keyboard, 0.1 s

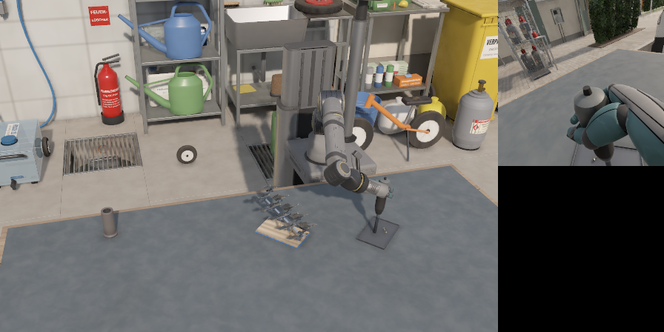R 450 925 1392, 46 55 69, 79 11 -61, 1, tips 12 30 104, 17 46 104, 4 42 103. Base. Camera 1843, 1 52 86, 100 -1 0

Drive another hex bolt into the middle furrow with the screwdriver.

> d1 w2 x1
